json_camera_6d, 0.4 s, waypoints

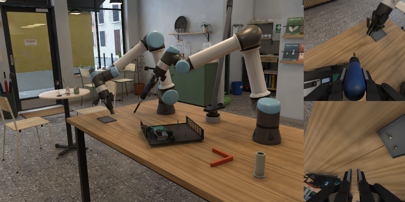R -279 70 1832, 42 91 -7, 9 4 100, 12. L -17 -83 1663, -53 80 28, 0 -33 94, 32. Camera 567, -3 -97 -22
{"right": {"position": [-0.279, 0.070, 1.832], "rotation": [-0.904, 0.424, 0.065, 0.088, 0.036, 0.995], "gripper": 0.012}, "left": {"position": [-0.017, -0.083, 1.663], "rotation": [-0.848, -0.500, -0.177, 0.000, -0.334, 0.943], "gripper": 0.032}}

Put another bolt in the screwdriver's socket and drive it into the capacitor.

{"right": {"position": [-0.326, 0.107, 1.888], "rotation": [-0.989, 0.065, -0.134, -0.117, 0.220, 0.969], "gripper": 0.013}, "left": {"position": [0.063, -0.066, 1.553], "rotation": [-0.979, -0.190, -0.079, -0.027, -0.261, 0.965], "gripper": 0.000}}
